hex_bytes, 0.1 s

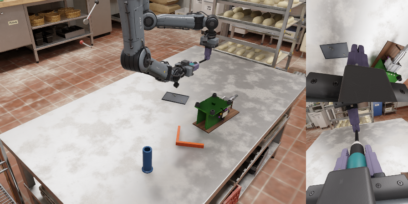R 229 614 1360, 62 11 78, 78 0 -62, 34. L 327 619 1483, 0 100 0, 78 0 -62, 1. Base. Camera 1616, 1 53 85, 100 -1 0

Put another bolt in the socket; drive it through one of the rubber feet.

800800800800800800BCB800800800800800800D3C800800800
